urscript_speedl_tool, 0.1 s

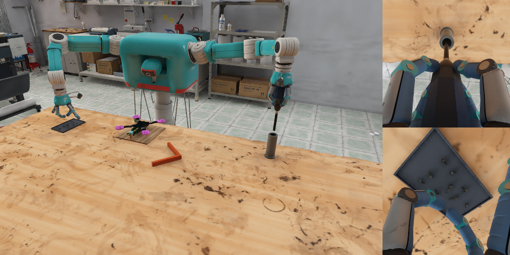R -666 581 1319, 1 100 0, -44 1 -90, 6, tips 0 -10 111, 94 0 110, 0 10 111, -97 0 108. L 348 382 1013, 0 100 0, -92 0 -40, 28, tips 0 21 122, 21 0 122, 0 -21 122, -20 0 122. Base. Camera 635, 0 44 90, 100 0 0

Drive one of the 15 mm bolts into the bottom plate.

speedl(in_tool([-0.016, 0.015, 0.063, 0.02, 0.02, -0.86]), a=5) # right
rq_move(242) # right
set_thumb([0.000, 0.000, 0.000]) # right
set_index([0.000, 0.000, 0.000]) # right
set_middle([0.000, 0.000, 0.000]) # right
set_ring([0.000, 0.000, 0.000]) # right
speedl(in_tool([0.000, 0.000, 0.000, 0.00, 0.00, 0.00]), a=5) # left
rq_move(229) # left
set_thumb([0.000, 0.000, 0.000]) # left
set_index([0.000, 0.000, 0.000]) # left
set_middle([0.000, 0.000, 0.000]) # left
set_ring([0.000, 0.000, 0.000]) # left
set_base([0.000, 0.000, 0.00])
